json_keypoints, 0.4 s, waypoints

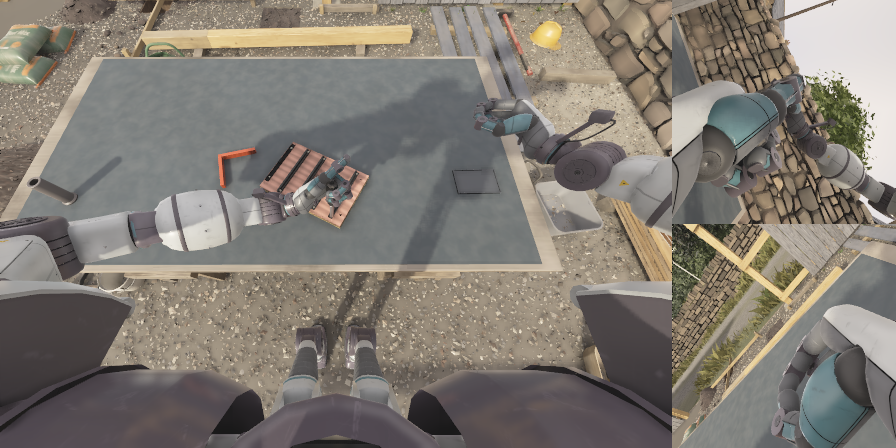R 597 -332 282, 33 92 -20, 91 -37 -20, 0, tips 25 51 132, 28 64 135, 9 56 78. L 396 -45 215, -55 -78 30, -82 56 -7, 0, tips 85 -118 98, 31 -44 81, 7 -42 72. Base. Head 0 68. Camera 129 0 724, 38 0 -93, 0 -100 0
{"right": {"points": [557.4, -442.4, 306.4, 588.1, -328.2, 283.9, 606.2, -335.6, 279.8], "thumb": [24.7, 51.0, 132.0], "index": [28.4, 64.5, 134.8], "middle": [8.8, 56.3, 78.4]}, "left": {"points": [462.6, 48.0, 178.4, 387.8, -39.5, 213.8, 404.3, -50.7, 215.3], "thumb": [84.5, -117.7, 97.8], "index": [31.3, -44.2, 81.2], "middle": [6.7, -41.7, 72.5]}, "base": [0.0, 0.0, 0.000], "head": [0.002, 1.185]}

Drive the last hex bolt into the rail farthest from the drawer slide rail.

{"right": {"points": [557.7, -442.4, 306.3, 588.5, -328.2, 283.6, 606.6, -335.7, 279.6], "thumb": [24.7, 52.6, 131.7], "index": [28.3, 62.5, 133.8], "middle": [8.8, 56.3, 78.3]}, "left": {"points": [461.6, 51.0, 179.6, 392.6, -40.2, 217.4, 409.7, -50.3, 218.9], "thumb": [83.4, -118.1, 98.2], "index": [31.7, -46.2, 76.3], "middle": [7.1, -45.7, 69.7]}, "base": [0.0, 0.2, 0.000]}
